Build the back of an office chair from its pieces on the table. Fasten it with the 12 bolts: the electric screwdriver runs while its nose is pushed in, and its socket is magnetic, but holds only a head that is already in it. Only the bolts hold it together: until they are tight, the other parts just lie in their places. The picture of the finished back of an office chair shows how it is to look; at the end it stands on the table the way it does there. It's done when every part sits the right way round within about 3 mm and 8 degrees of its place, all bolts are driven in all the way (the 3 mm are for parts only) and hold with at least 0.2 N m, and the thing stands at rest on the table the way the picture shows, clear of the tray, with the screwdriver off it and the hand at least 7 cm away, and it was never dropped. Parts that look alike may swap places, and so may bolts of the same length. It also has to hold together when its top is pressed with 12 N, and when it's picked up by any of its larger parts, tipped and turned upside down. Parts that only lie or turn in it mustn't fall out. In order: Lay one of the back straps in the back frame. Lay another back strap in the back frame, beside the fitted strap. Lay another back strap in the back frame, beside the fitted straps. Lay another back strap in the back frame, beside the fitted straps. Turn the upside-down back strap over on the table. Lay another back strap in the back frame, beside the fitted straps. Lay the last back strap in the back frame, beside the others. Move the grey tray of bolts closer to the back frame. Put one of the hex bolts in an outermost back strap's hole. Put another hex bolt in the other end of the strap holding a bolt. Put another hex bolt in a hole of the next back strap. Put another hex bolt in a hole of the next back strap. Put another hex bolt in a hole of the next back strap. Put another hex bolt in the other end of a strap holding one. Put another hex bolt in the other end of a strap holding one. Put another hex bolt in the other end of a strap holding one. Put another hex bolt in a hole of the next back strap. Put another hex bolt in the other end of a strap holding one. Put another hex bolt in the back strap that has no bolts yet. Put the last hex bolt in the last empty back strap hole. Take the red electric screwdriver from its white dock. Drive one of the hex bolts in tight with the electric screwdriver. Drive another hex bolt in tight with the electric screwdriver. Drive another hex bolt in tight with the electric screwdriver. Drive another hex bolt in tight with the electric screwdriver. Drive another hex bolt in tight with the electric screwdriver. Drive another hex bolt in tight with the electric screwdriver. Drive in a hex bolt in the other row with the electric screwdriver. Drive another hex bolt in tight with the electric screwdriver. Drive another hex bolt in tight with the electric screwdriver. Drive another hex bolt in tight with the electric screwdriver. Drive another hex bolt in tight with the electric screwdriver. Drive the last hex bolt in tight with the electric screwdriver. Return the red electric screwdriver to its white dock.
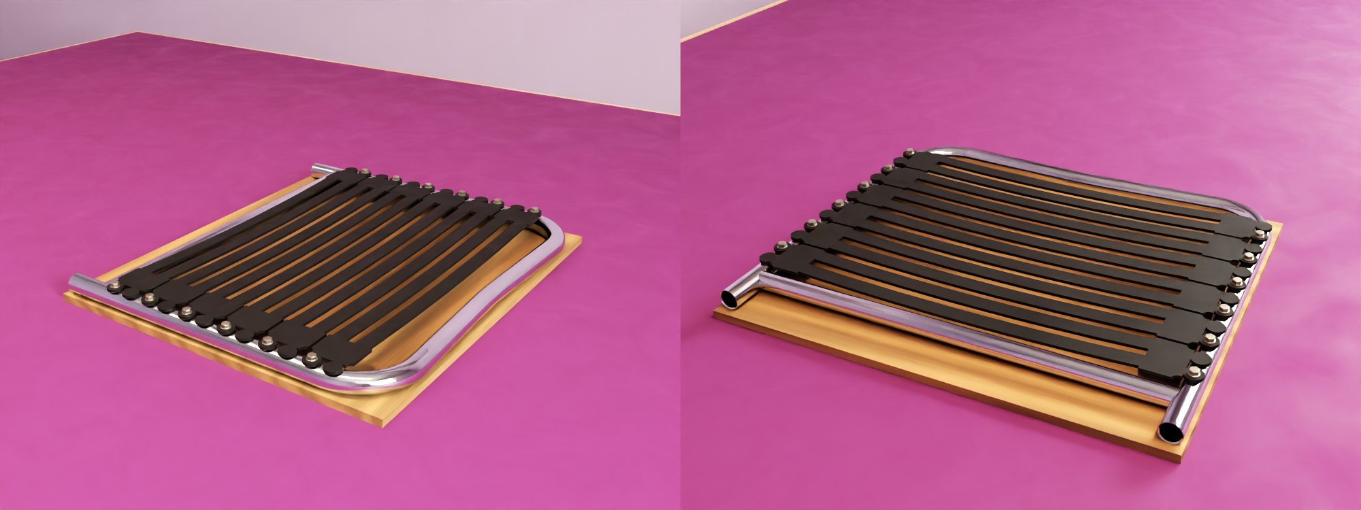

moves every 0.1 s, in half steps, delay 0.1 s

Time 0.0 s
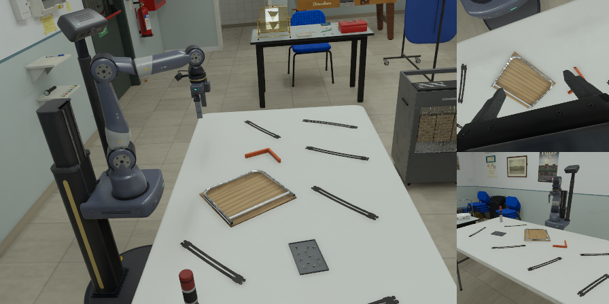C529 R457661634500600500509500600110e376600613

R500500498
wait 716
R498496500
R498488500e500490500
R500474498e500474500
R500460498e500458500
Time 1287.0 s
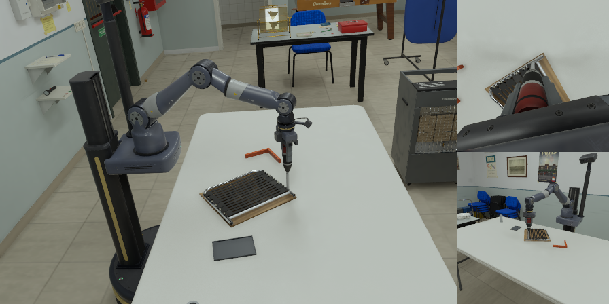C529 R539706601499600499526499403037e464620629

hold
hold
hold
R498500502500496500500
R498492502500490500500
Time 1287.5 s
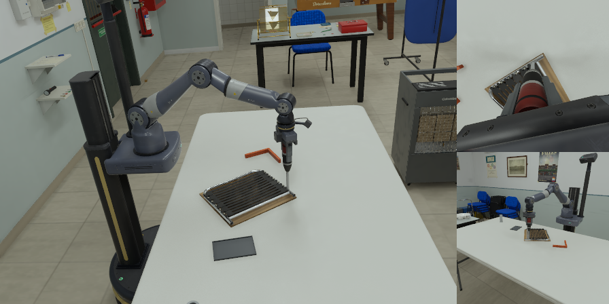C529 R539706601499600499525499403037e464619629

R498488502
R498486500502496498500
R498484500
hold
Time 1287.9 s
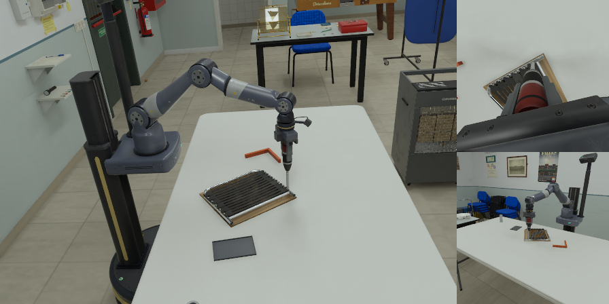C529 R539705601499600499530499405037e464619630

hold
hold
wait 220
R496492500
R496486500
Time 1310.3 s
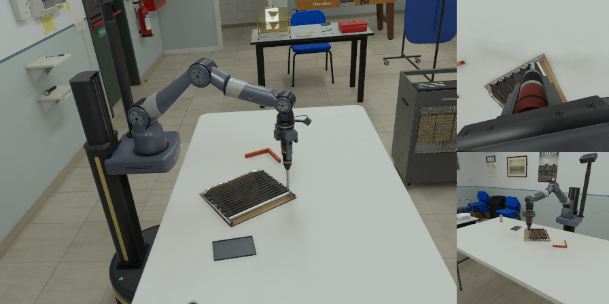C529 R539704601500600499530500405037e463618630

R496476498
R492466492500502500500
R479458477500508500500
R462450458500516500500
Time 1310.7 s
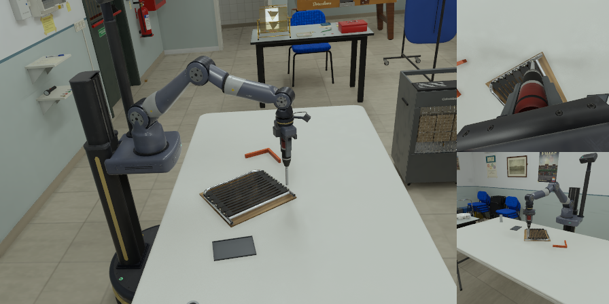C529 R537699599500600499529500404037e462616630

R447450440500520500500
R443454428500520500500
R439458425500522500500
R439460429500522500500
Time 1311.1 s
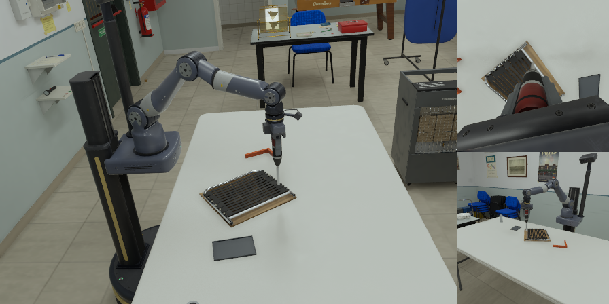C529 R526689586500600500514500401037e455610625

R437462429500522500500
R435468423500522500500
R437472423500522500500
R435474421498522502500
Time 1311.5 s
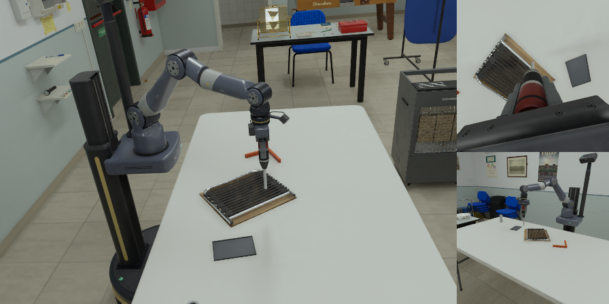C529 R513682569500600500497500400037e446605618

R435476421498522500500
R437480427500522500500
R435480427500522500500
R435480425500522500500
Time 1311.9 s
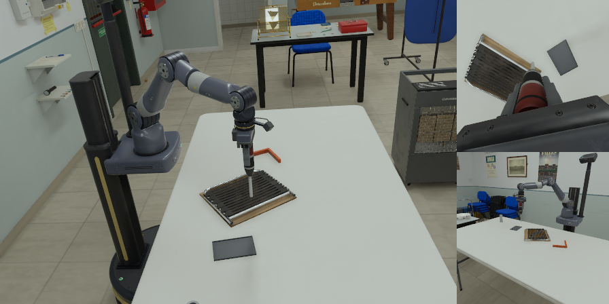C529 R498678552499600500480500402037e440605611

R433484425500522500500
R431488423498524500500
R433488423498524500500
R435482421500524500500
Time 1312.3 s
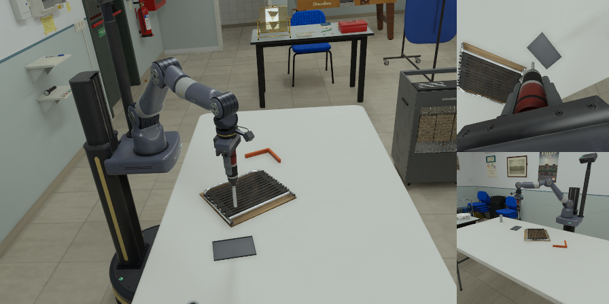C529 R484675535499600500463500407037e434607603

R441484426500524500500
R449490438498522500500
R462494456498516500500
R479496475500512500500
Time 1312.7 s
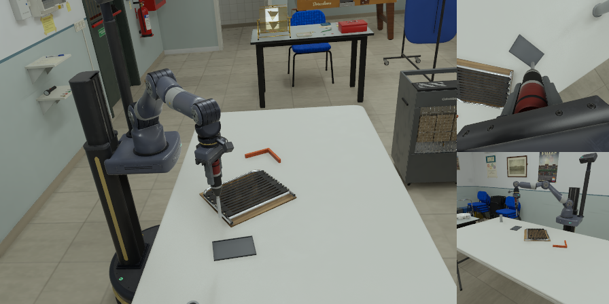C529 R472673519500600500448500415037e429614593

R489496486
hold
R498496502
hold
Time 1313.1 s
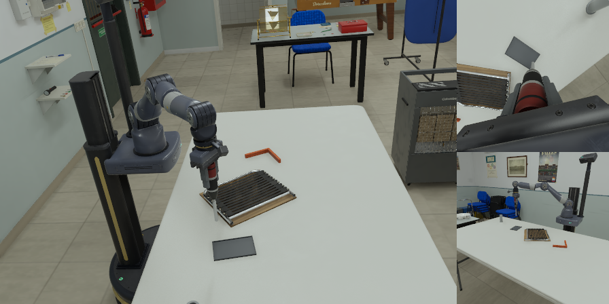C529 R470673516499600500445500417037e429618590

hold
R498496502
hold
B500497500
B499490500
B498479500
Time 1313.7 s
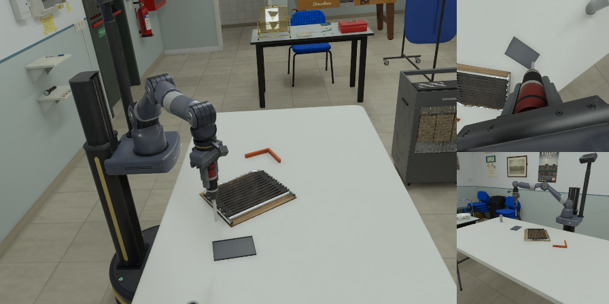C529 R470673516499600500445500417037e428617590

R498496498500502500500 B496467500
R498498498 B495456500
B495448500
B495443500
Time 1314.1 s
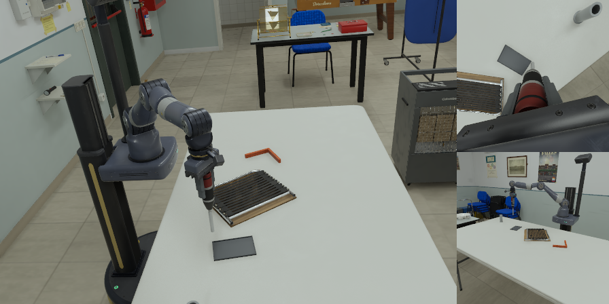C529 R467673500499600500444499417037e426617576

B494439500
B493435500
B493436499
B493437499
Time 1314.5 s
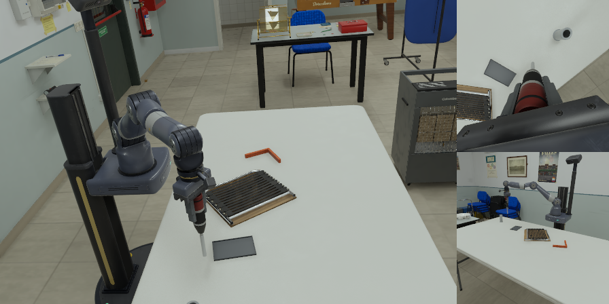C529 R462674473499600500444500417037e421617550

B494442500
B495447500
B495454500
B496463500
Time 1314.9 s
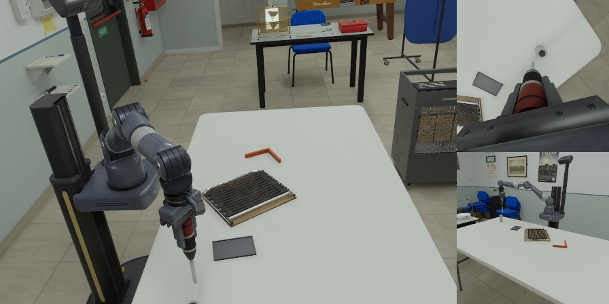C529 R457674448499600500444500417037e416617525

B497474500
B499487500
hold
hold
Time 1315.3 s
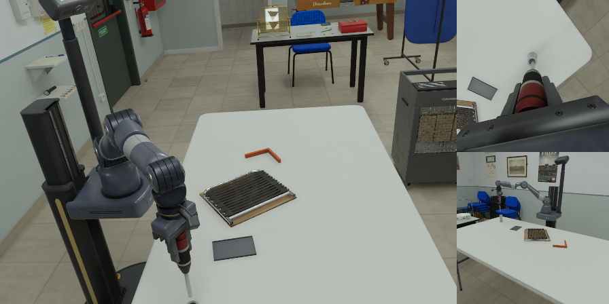C529 R455673439499600500444500417037e413617513

R498496502
hold
hold
hold
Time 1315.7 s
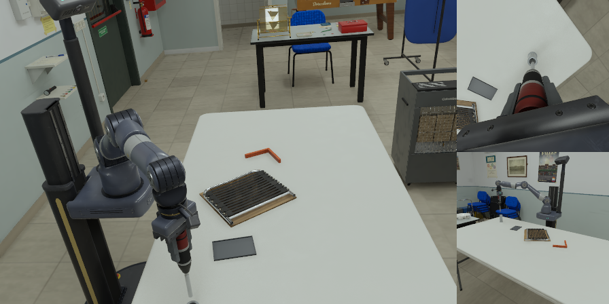C529 R455673439499600500444500417037e414617513

hold
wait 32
R498508504
R496528508
R496542510
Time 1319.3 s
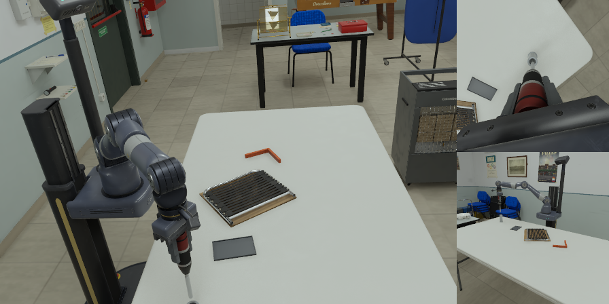C529 R455675439499600500444500417037e414617513

R496548510
R498546506
R500546504
R500546502
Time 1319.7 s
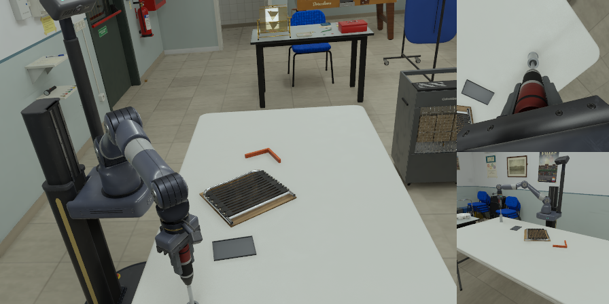C529 R455687441499600500444500417037e413616514

R498546502
R498546502
R498546502
R498544504
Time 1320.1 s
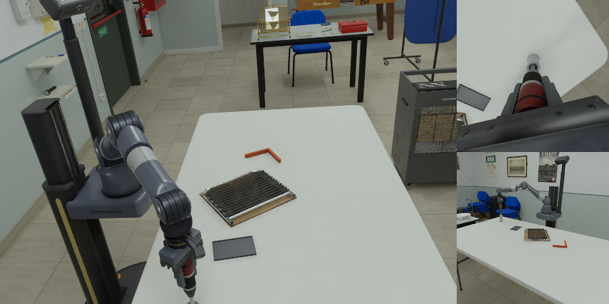C529 R455698441499600500444500417037e414619512

R498536502
R498528502
R498518502
R498512504
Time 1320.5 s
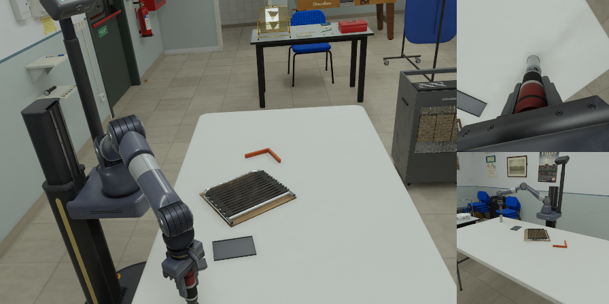C529 R455707441499600500444500417037e415621511

R498508504
R498504502
R498502502
R498502502
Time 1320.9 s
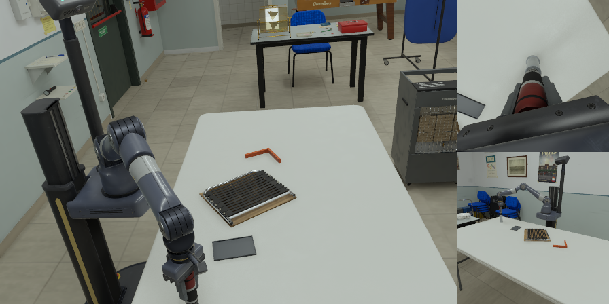C529 R454709441499600500444499417037e415622511

hold
hold
hold
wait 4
R498496504500500500519
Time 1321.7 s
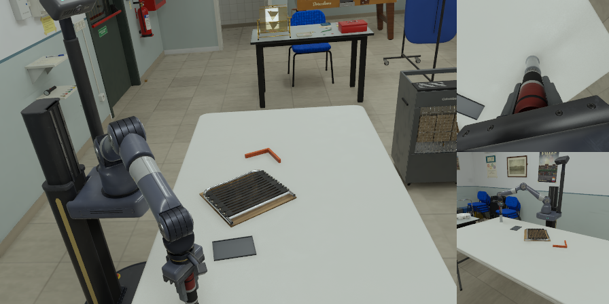C529 R454709441499600500444499417037e415622510

R498498504
hold
hold
hold
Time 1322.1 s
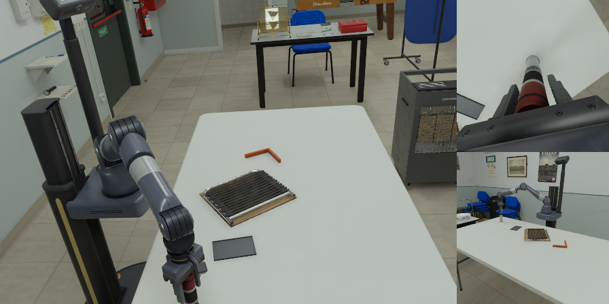C529 R454709441499600500444499417056e415622511

R500494502
R500488502
R500470500
R498450500500500500514
R498430502
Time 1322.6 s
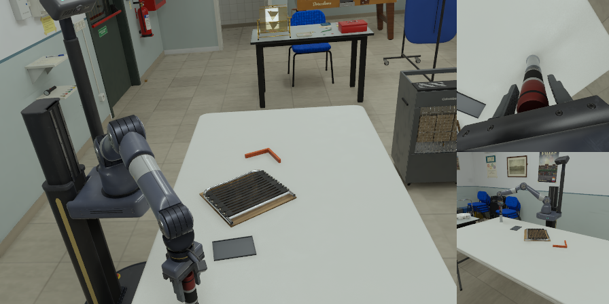C529 R454707441499600500444499417056e415621511

R500416502500500500527
R500412500
R498412498
R498424498
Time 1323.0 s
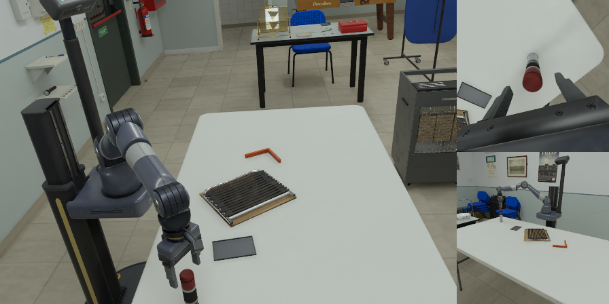C529 R454690441499600500444499417085e413617513

R498444500
R498466502
R498486502
hold
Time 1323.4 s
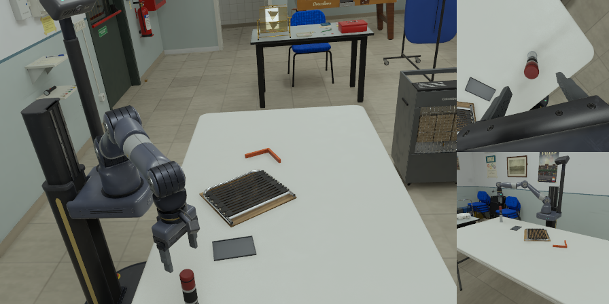C529 R454677440499600500444499417086e413615514

hold
hold
hold
hold
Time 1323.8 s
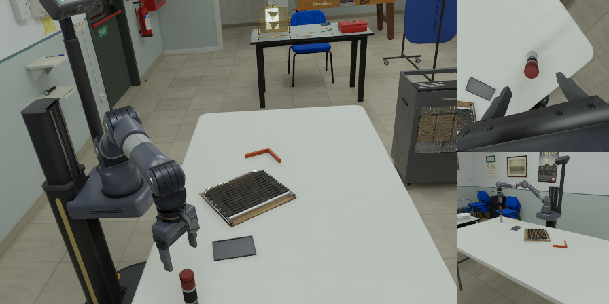C529 R454677440499600500444499417086e413615514

hold
hold
hold
hold
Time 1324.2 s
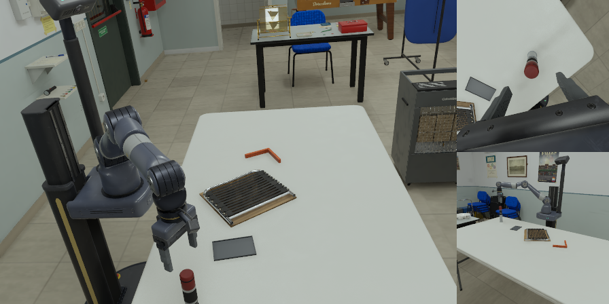C529 R454677440499600500444499417086e413615514

done
